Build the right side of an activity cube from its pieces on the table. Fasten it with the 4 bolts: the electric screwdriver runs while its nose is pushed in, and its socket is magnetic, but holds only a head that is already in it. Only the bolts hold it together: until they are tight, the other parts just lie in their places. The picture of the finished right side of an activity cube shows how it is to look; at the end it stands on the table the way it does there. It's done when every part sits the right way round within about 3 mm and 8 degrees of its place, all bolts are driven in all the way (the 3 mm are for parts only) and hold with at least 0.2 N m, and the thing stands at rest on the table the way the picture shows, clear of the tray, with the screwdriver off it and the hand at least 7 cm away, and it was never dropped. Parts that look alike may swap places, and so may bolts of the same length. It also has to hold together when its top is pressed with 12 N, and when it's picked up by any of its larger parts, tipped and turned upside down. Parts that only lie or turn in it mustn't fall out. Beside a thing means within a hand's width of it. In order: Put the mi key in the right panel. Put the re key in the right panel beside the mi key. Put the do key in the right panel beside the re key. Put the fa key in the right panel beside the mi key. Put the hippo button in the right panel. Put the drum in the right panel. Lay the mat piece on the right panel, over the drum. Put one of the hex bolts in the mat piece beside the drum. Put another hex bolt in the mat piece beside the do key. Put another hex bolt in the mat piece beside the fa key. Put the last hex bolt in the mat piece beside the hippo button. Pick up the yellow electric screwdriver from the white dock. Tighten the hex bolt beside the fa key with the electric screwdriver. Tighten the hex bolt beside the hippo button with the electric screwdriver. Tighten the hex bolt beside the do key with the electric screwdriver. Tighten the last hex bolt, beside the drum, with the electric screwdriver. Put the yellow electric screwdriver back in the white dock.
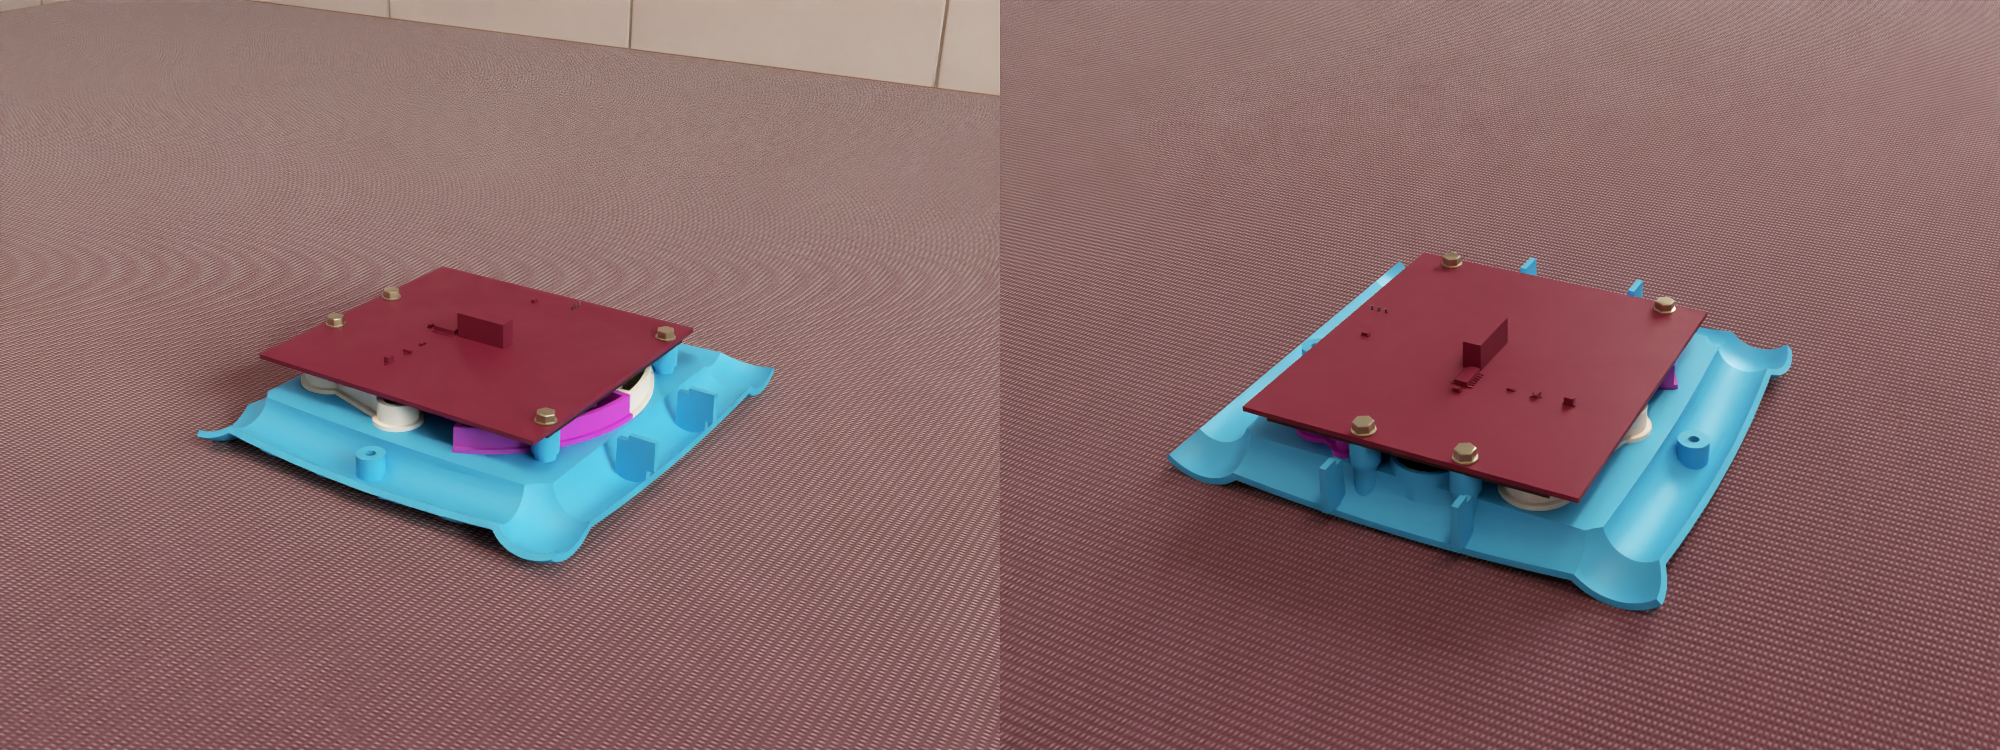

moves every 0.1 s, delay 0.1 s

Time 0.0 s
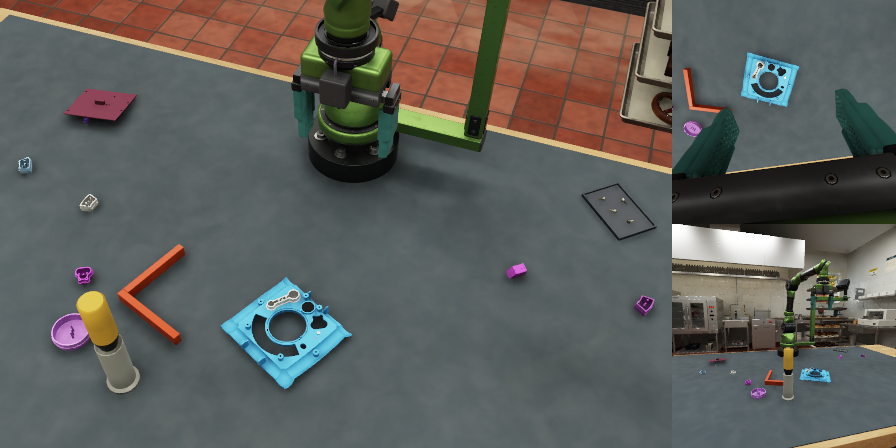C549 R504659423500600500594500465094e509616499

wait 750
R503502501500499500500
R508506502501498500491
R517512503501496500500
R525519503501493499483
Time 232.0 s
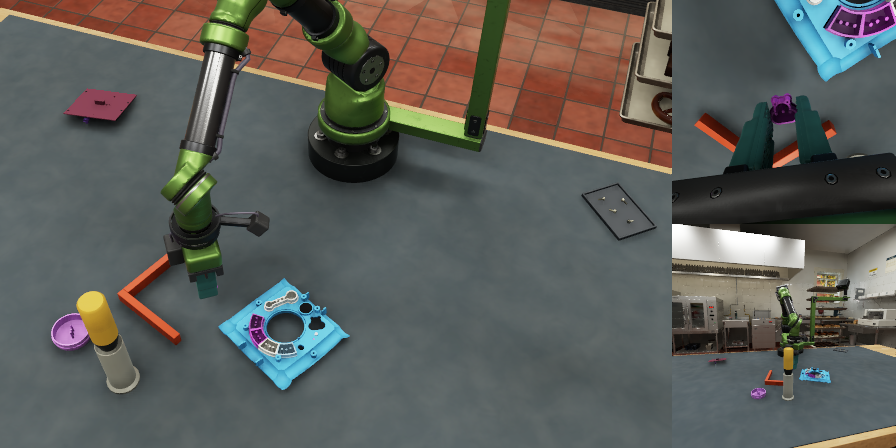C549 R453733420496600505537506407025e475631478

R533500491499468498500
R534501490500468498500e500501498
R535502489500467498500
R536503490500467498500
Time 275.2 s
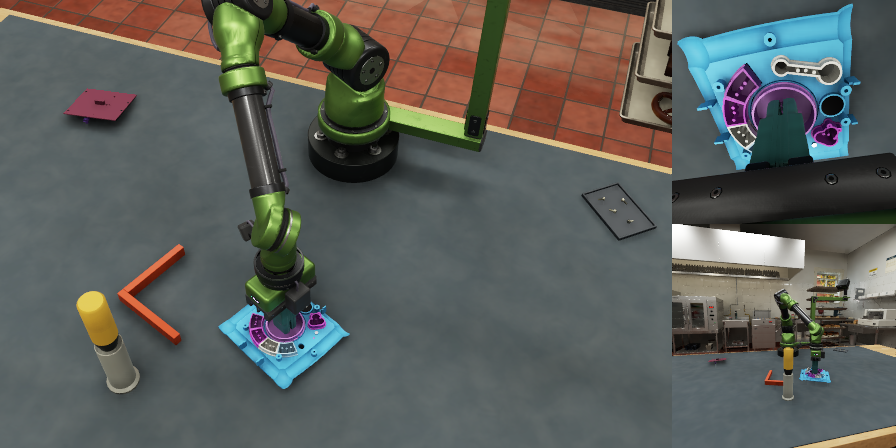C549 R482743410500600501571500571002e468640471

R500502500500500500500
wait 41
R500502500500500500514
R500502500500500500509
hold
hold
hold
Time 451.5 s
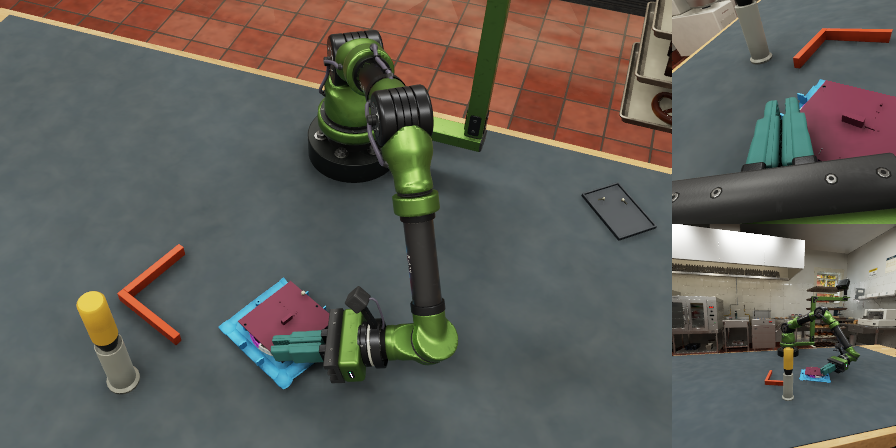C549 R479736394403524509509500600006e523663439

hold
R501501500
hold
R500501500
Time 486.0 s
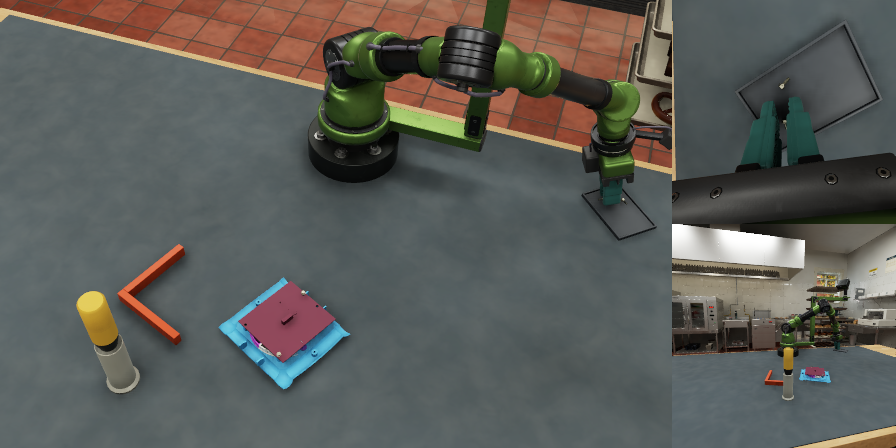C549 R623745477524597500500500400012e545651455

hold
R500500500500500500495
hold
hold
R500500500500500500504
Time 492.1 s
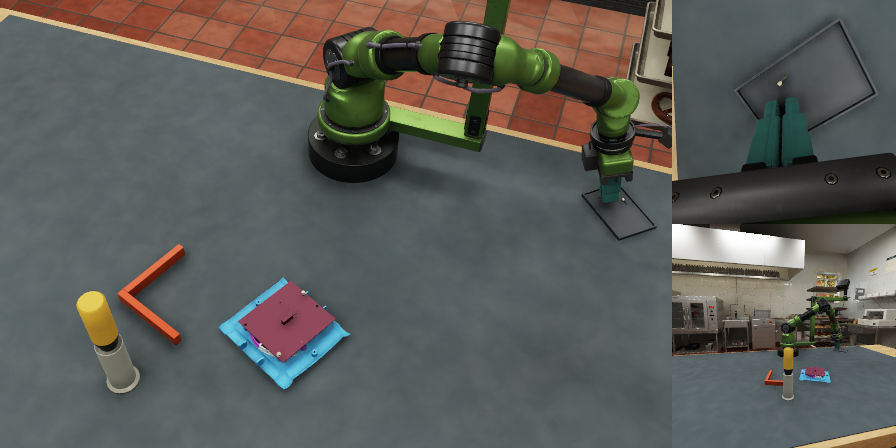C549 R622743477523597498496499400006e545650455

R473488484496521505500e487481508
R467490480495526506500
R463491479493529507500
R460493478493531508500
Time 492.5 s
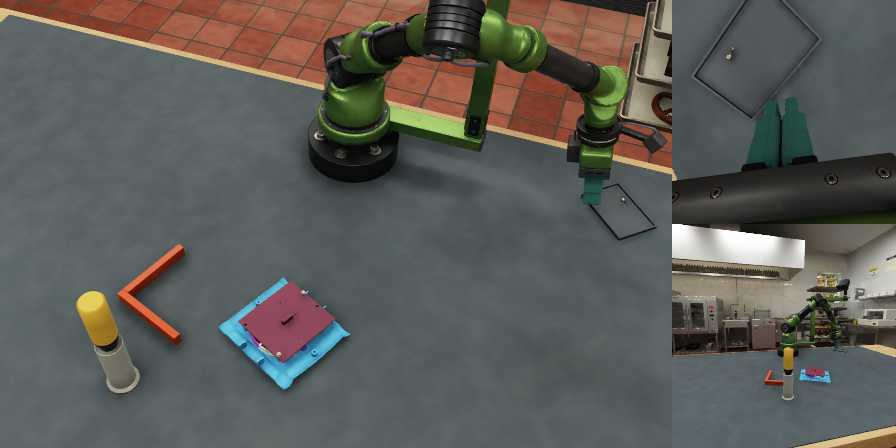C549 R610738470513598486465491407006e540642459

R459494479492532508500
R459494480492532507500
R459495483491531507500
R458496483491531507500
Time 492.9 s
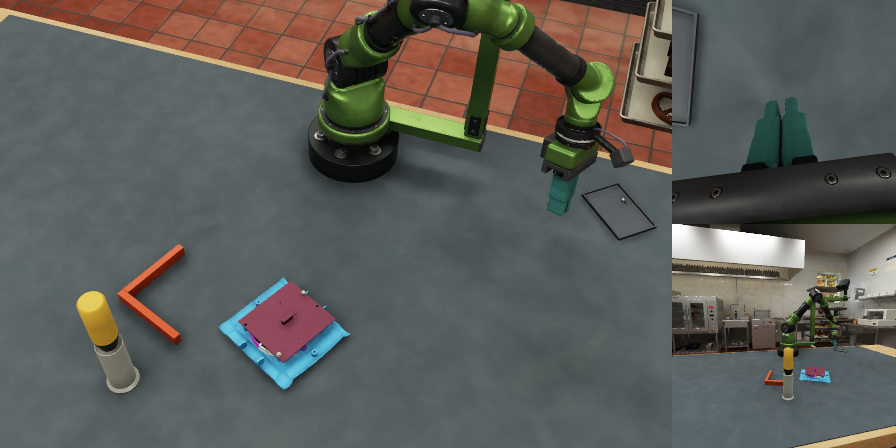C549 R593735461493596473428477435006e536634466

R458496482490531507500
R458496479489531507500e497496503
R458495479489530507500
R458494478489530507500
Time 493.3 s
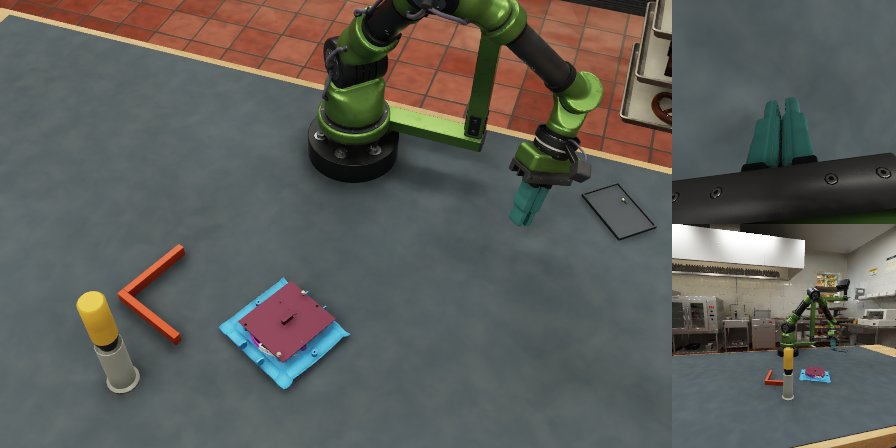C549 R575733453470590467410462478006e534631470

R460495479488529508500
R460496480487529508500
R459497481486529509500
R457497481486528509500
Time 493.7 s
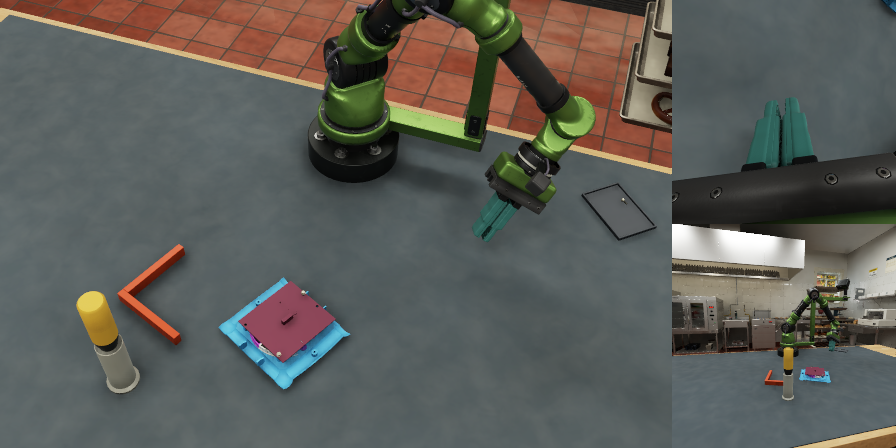C549 R557731444447579470416452525006e533631470

R457496482486528509500
R457495482485527510500
R458495483485527511500
R458496483485526512500
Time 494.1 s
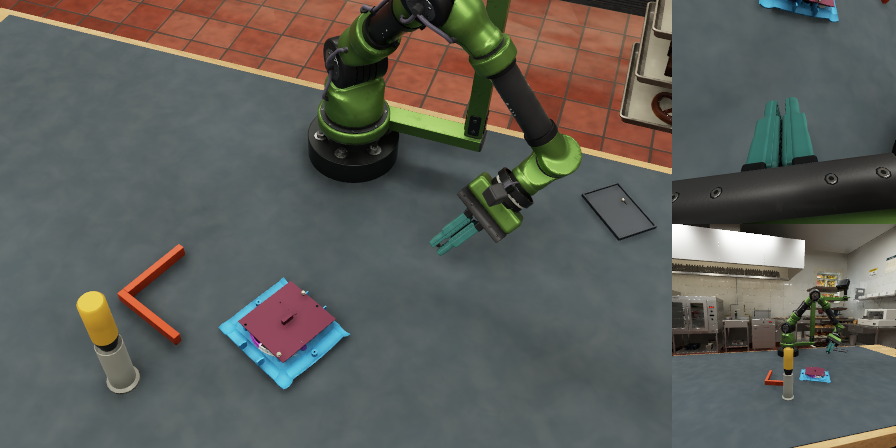C549 R538730436426565482442452566006e534633466

R457497481484526513500
R456498480484525514500
R455498482484524515500e498519479
R456498483484523516500
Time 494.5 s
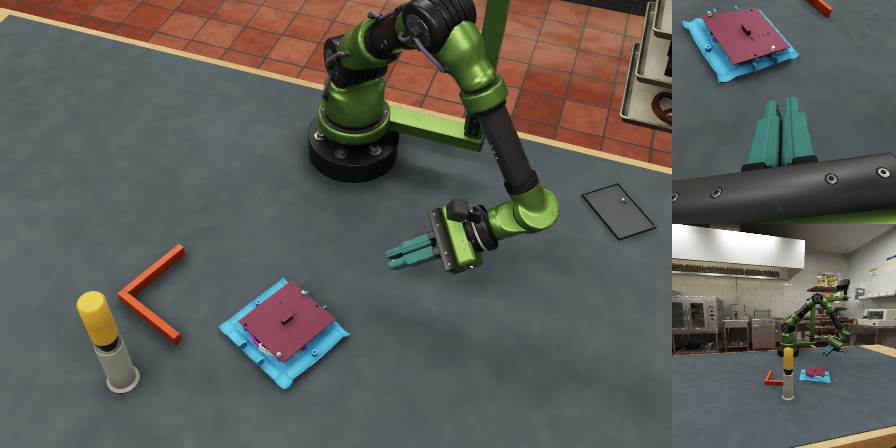C549 R520728428411546500481463591006e534639460

R456499483484522518500
R458502483485521518500
R462505483487519517500
R468507485489515515500
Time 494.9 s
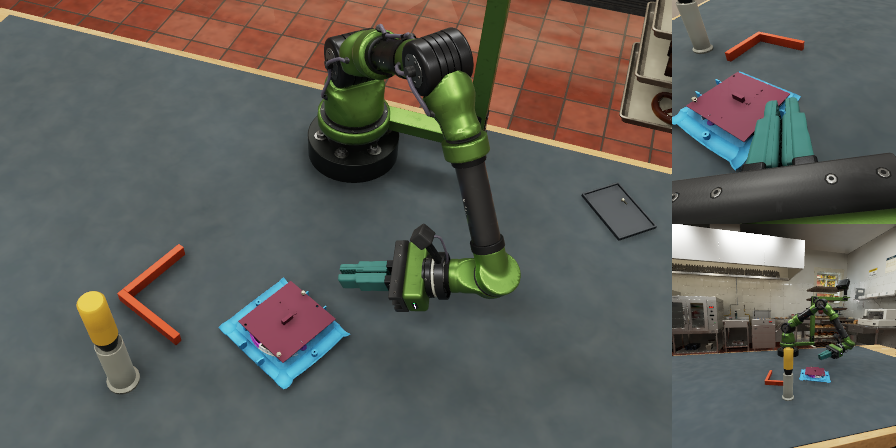C549 R501729421406525523520486597006e534650450

R476510488492510511500
R485511492495506507500
R494509496498503503500
R499507499
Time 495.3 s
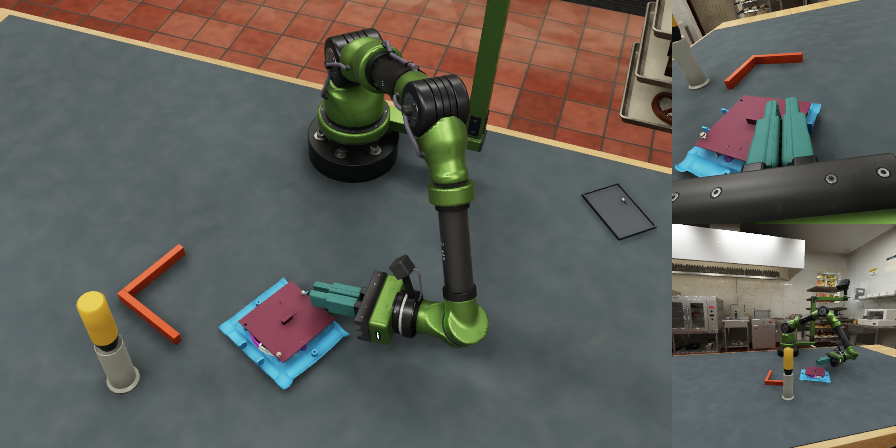C549 R492733416407514534535500594006e534662443

hold
hold
hold
hold
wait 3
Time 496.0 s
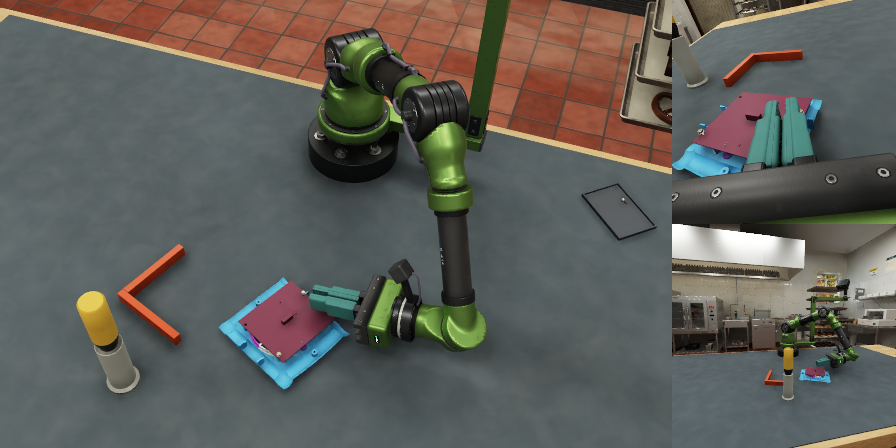C549 R492734416407514534535499594006e534664442

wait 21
R500501501
R501502501
R502502501
R502502501
hold
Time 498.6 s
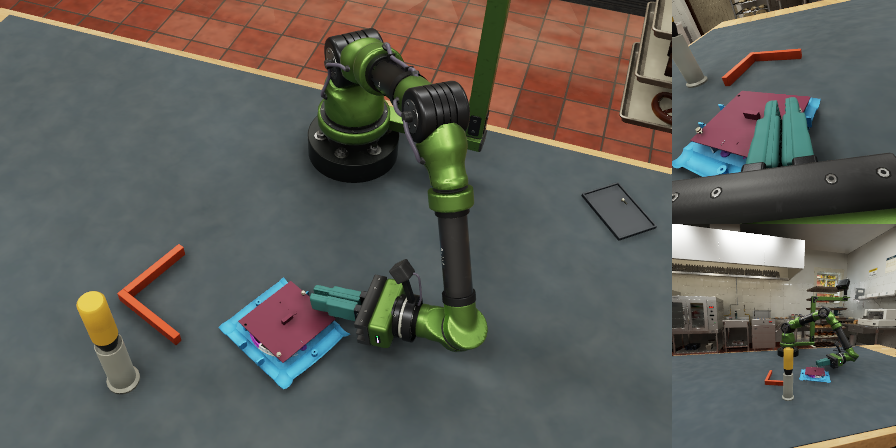C549 R493734417407514534535500594006e534664442

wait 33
R500501500
R500502500
R500502501
R500502501
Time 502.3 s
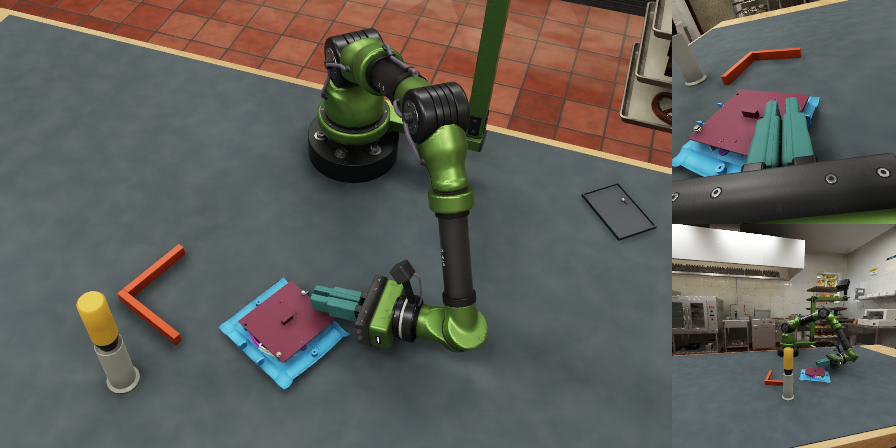C549 R493735417407514534535500594006e534664442

R500502500
R500503500
R500500500
hold
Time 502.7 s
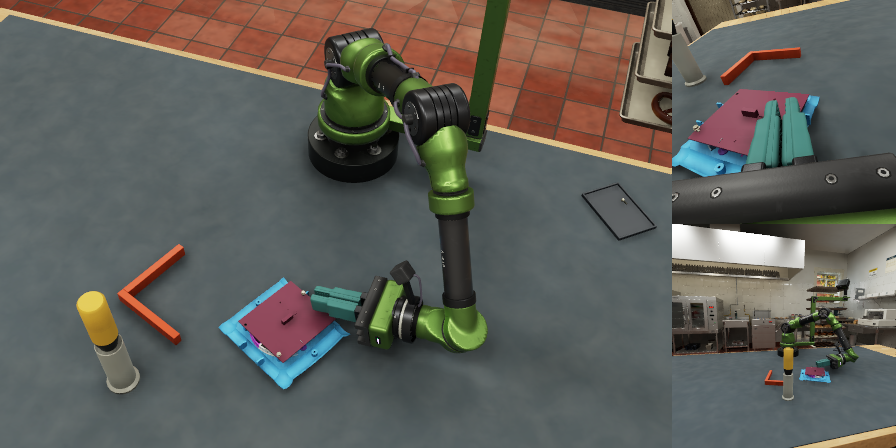C549 R493735417407514535535500594006e534665442

hold
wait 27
R500499500
hold
hold
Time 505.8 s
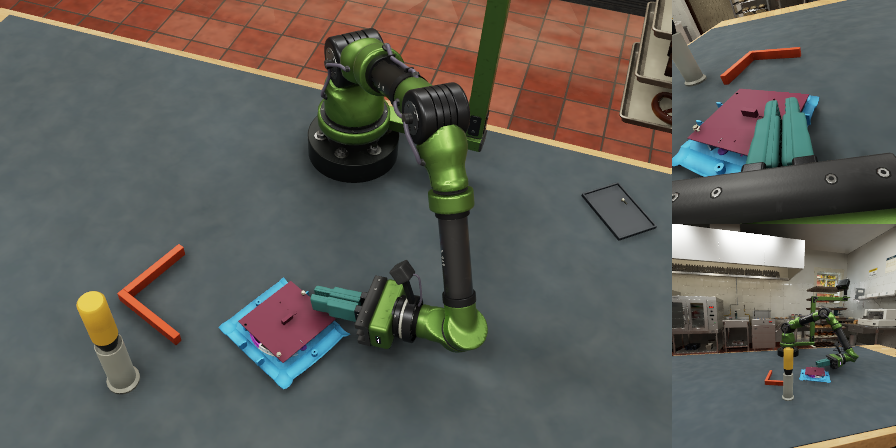C549 R493735417407514534535499594006e534664442

R501500500
R501501500
hold
R500502500
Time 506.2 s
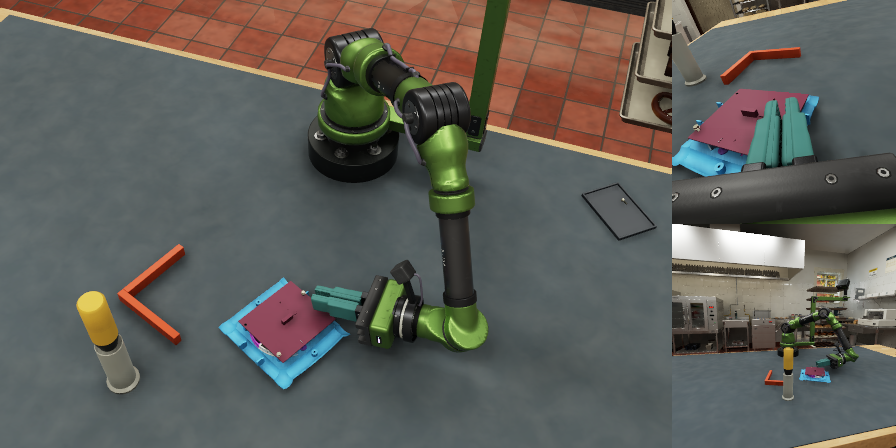C549 R493735417407514534535500594006e535665442

hold
R499502500
hold
R499503500
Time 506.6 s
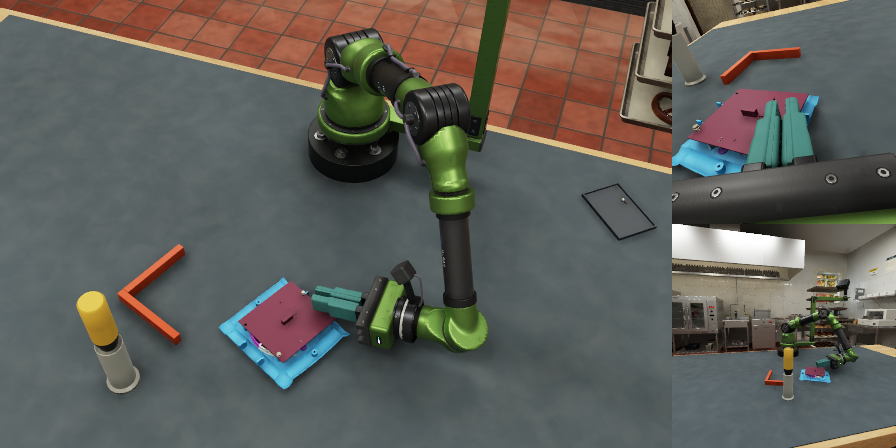C549 R493735417407514535535500594006e535665442

hold
R500500500500500500500
hold
R499500500
hold
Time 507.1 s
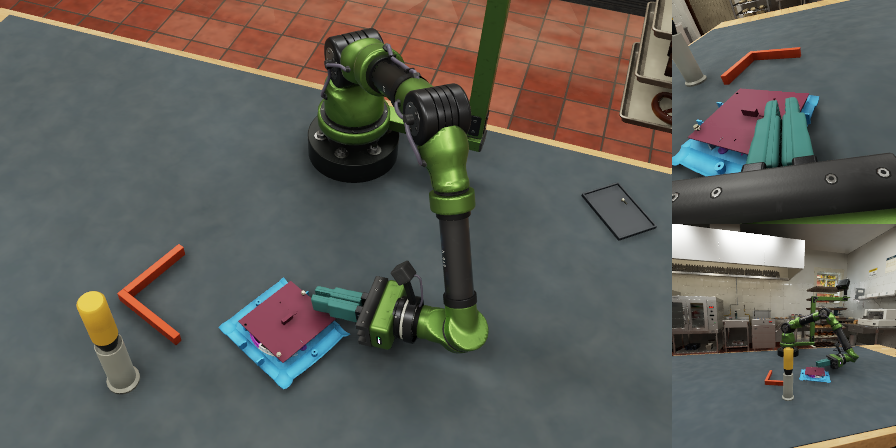C549 R493735417407514535535500594006e535665442

hold
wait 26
R499499500
hold
R501499500
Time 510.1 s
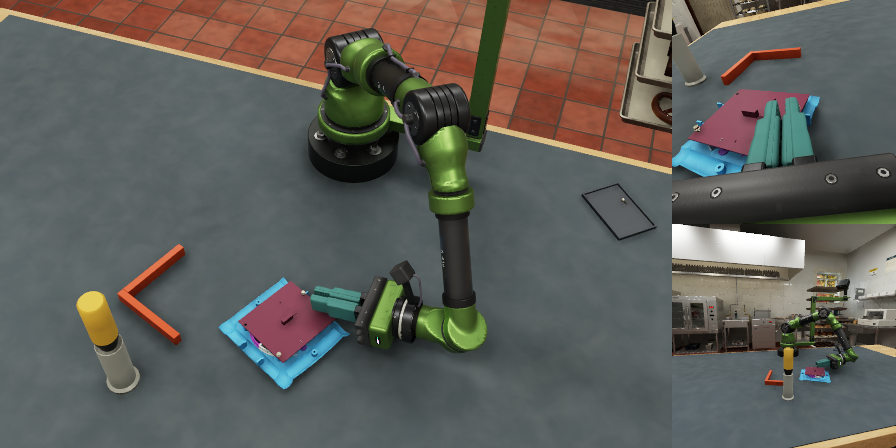C549 R493735417407514535535500594006e535665442

hold
hold
R500501500
hold
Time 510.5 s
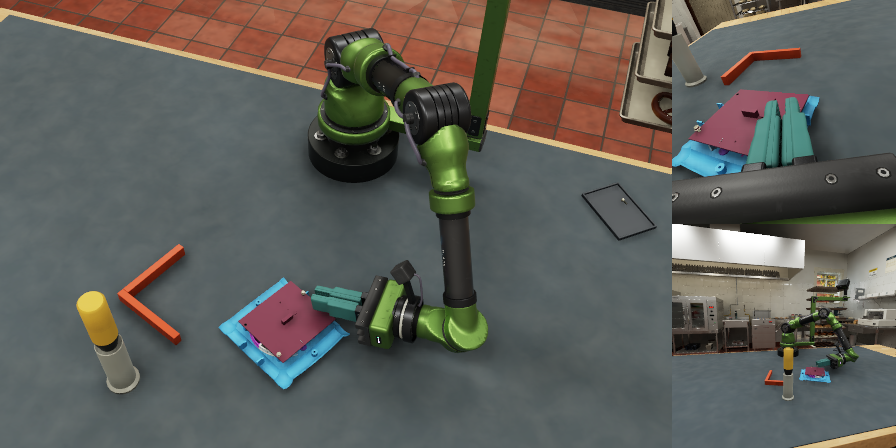C549 R493735417407514535535500594006e535665442

R500501500
R500501501
hold
R499501500
R499502500
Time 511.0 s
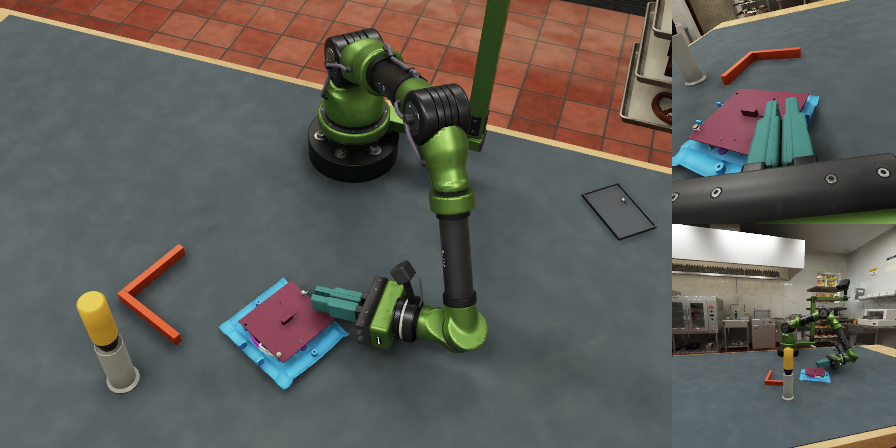C549 R493735417407514534535500594006e535665442

R500500500
hold
hold
hold
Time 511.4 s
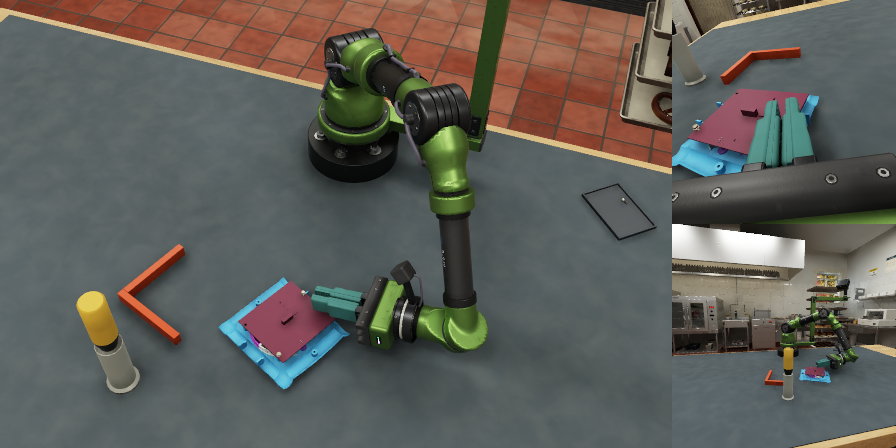C549 R493735417407514535535500594006e535665442

hold
hold
hold
hold
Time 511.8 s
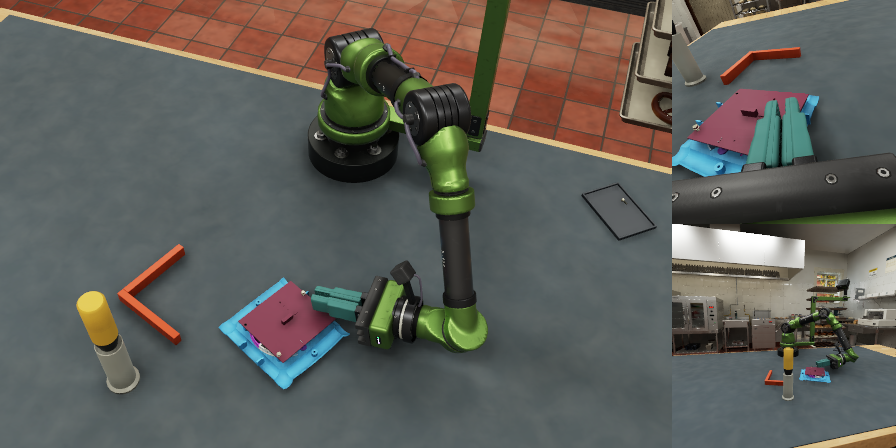C549 R493735417407514535535500594006e535665442

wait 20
R499500500
R499499500
hold
R501499499
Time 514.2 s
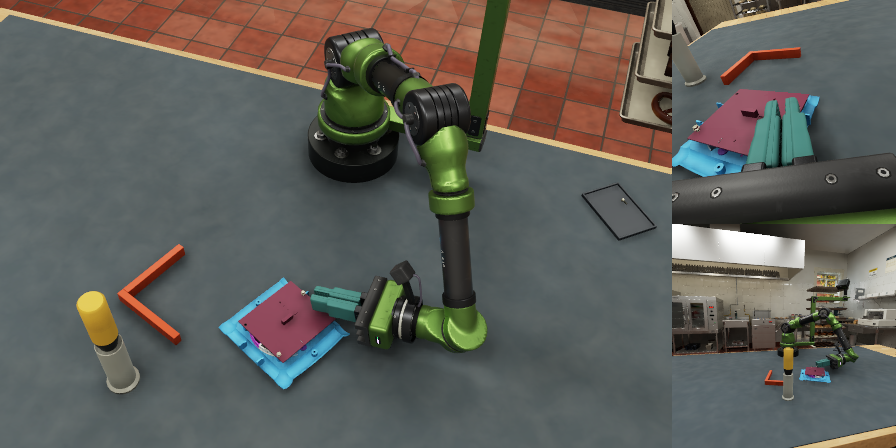C549 R493735417407514535535500594006e535665442

R501500499
hold
R500501500
R499502500
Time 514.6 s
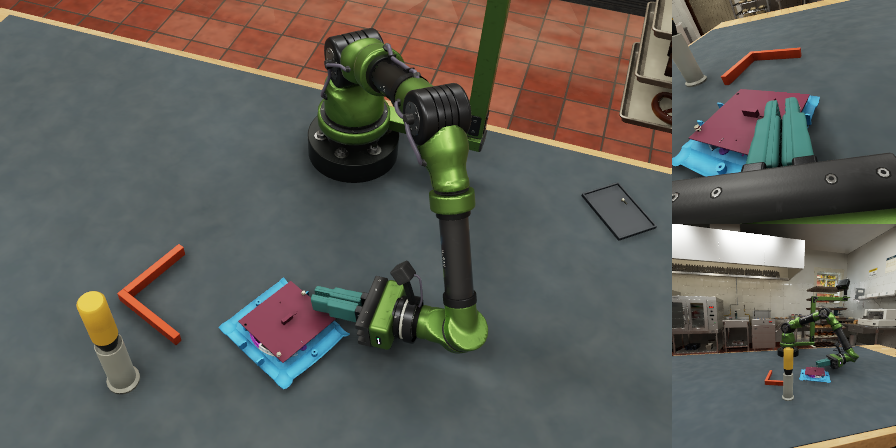C549 R493735417407514535535500594006e535665442

hold
R499501500
hold
R499502500
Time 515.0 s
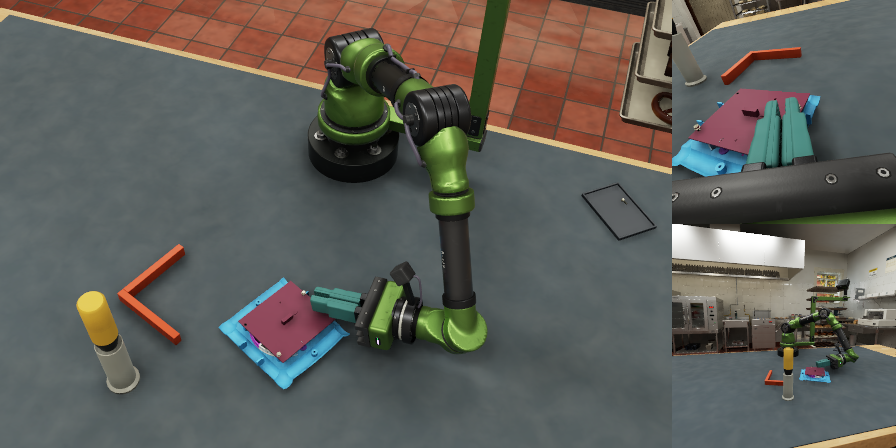C549 R493736417407514535535500594006e535665442

R499503500
R500500500
hold
hold
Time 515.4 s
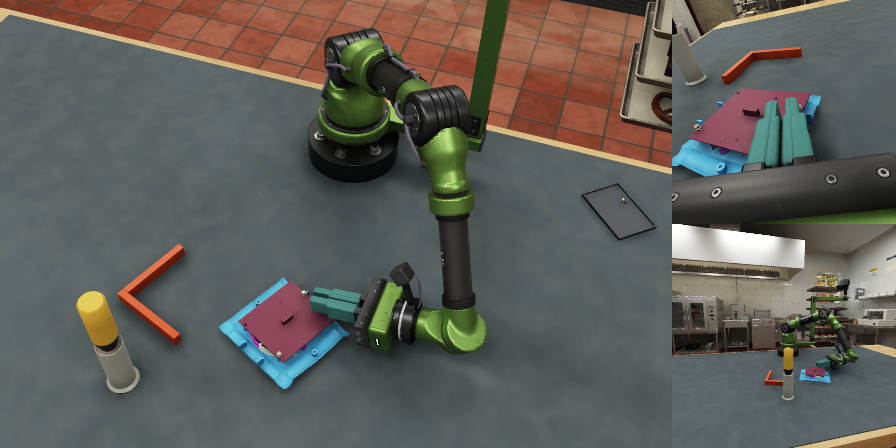C549 R493736417407514535535500594006e535665442

hold
hold
hold
hold
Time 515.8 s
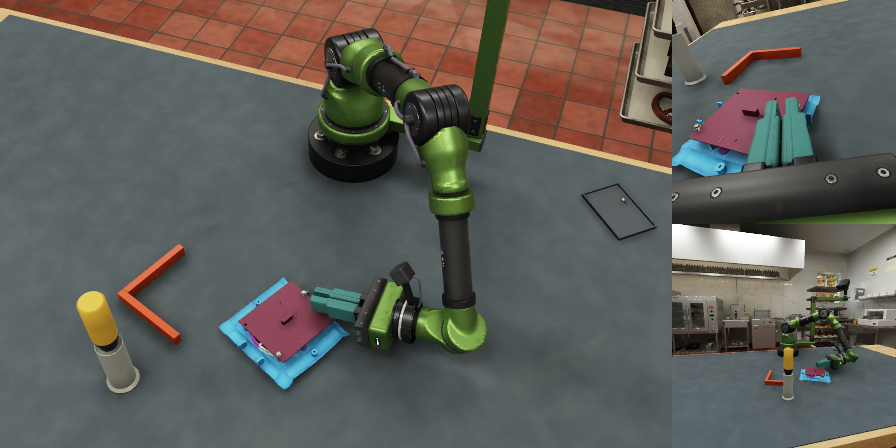C549 R493736417407514535535500594006e535665442

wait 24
R499500501
R500499501
hold
hold
hold
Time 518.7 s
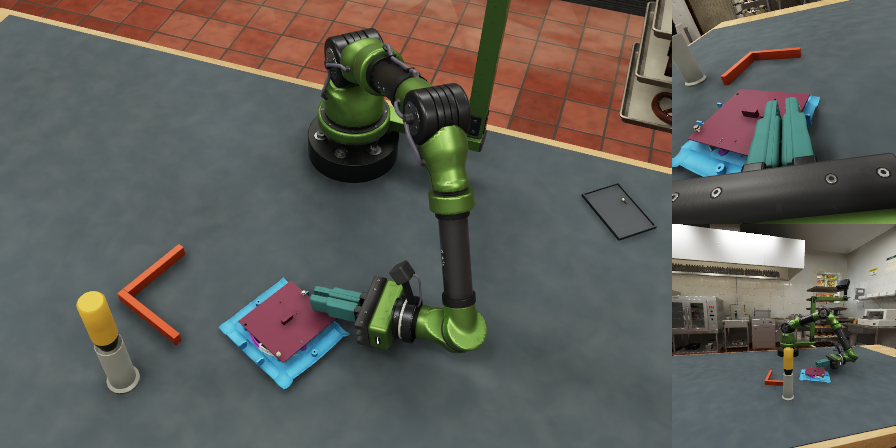C549 R493735417407514535535500594006e535665442

hold
R501501500
R501502500
hold
R499502499
hold
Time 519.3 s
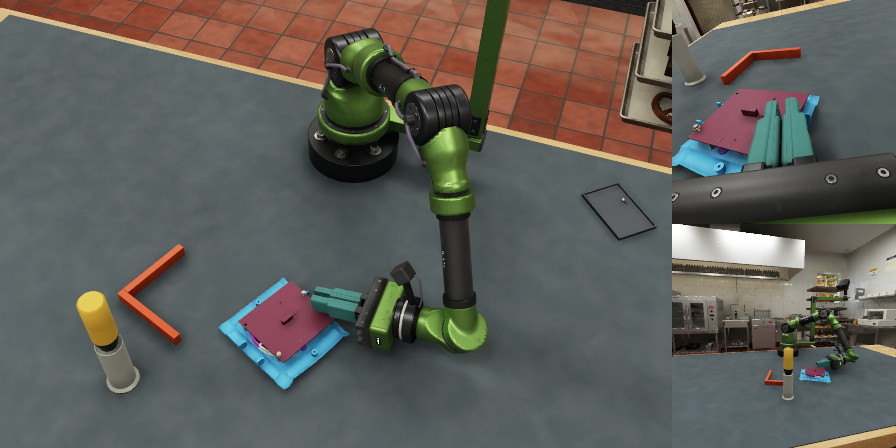C549 R493736417407513535535500594006e535665442

R500500500
hold
hold
hold
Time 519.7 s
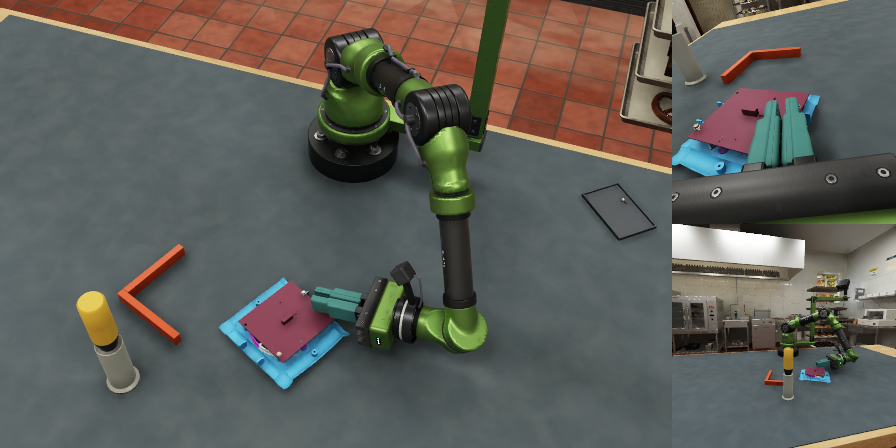C549 R493736417407514535535500594006e535665442

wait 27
R500499500
hold
R499499499
R499500499
R499501500
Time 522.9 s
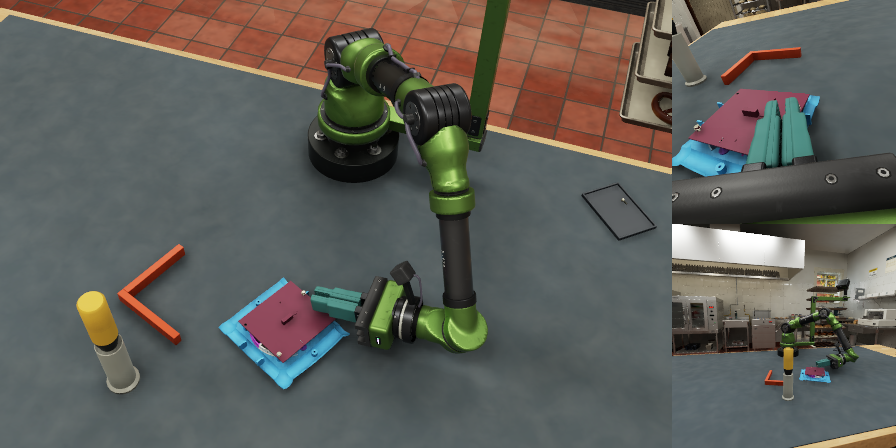C549 R493735417407514535535500594006e535665442

R500502500
R500503500
hold
R500500500
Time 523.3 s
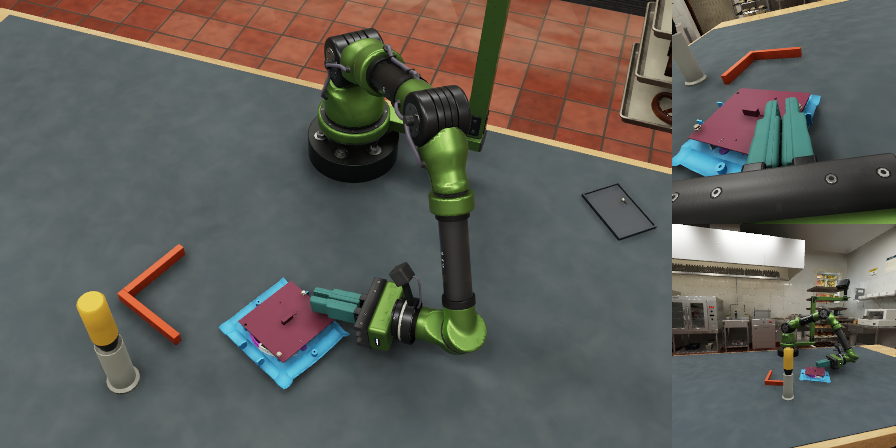C549 R493736417407514535535500594006e535666442

hold
hold
hold
hold
